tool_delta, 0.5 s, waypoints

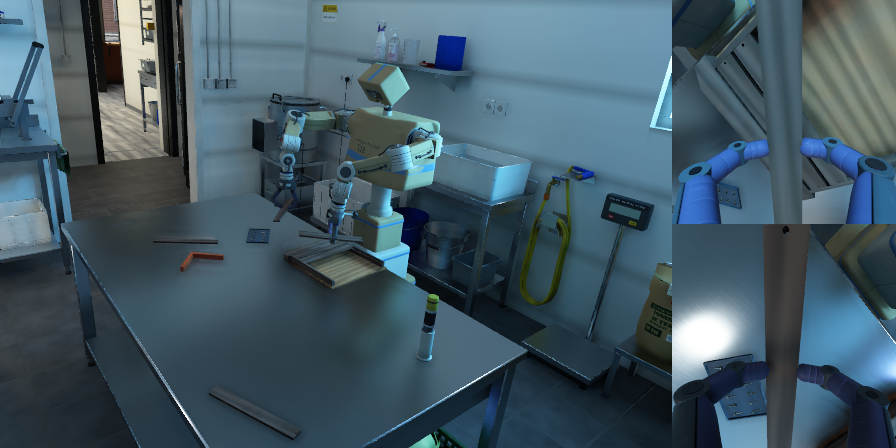R -178 793 2142, 0 100 0, 99 0 -15, 25, tips 0 -22 131, 0 19 130. L 32 798 1847, -14 97 20, 15 22 -96, 25, tips 0 22 129, 0 -20 130. Base. Camera 894, 3 37 93, 100 -7 0

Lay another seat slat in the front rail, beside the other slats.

R500500500500500500485t500511494i500485493 L506528506509498460486t500492497i500513494 B500500500
